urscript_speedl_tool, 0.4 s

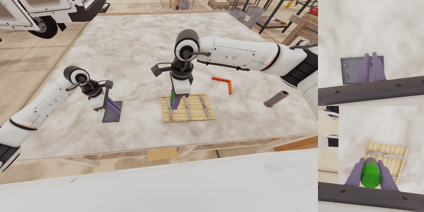R 69 399 291, -2 100 1, -9 -1 100, 37. L -229 500 311, 24 97 4, 15 0 -99, 10. Base. Camera 555, 0 82 57, 100 0 0

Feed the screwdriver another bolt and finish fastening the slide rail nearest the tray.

speedl(in_tool([0.001, 0.001, 0.003, 0.00, 0.00, 0.00]), a=5) # right
rq_move(201) # right
speedl(in_tool([0.000, 0.000, 0.000, 0.00, 0.00, 0.00]), a=5) # left
rq_move(236) # left
set_base([0.000, 0.000, 0.000])
